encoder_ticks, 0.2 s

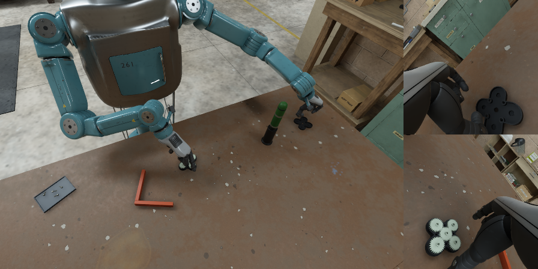R joints 48 9 -56 101 16 -83 36, 500 26 57, 0 0 -100, 91 42 0, 72, tips 15 -12 123, 15 106 124, 7 43 74. L joints 47 58 -36 64 28 -79 84, 502 645 36, 0 0 -100, -10 -100 0, 29, tips 16 -17 107, 16 -77 107, 7 -44 74. Torso joints 255. Base. Camera 893 -102 744, -54 28 -79, 43 90 3
2591,2149,1415,3194,2230,1105,2462,72,15,-12,123,15,106,124,7,43,74,2583,2712,1642,2777,2364,1151,3008,29,16,-17,107,16,-77,107,7,-44,74,255,0,0,2048

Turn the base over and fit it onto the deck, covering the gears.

2591,2149,1415,3193,2230,1105,2462,71,15,-12,123,15,106,124,7,43,74,2593,2693,1637,2764,2351,1150,3011,33,15,-14,110,15,-80,110,7,-44,73,255,0,0,2048
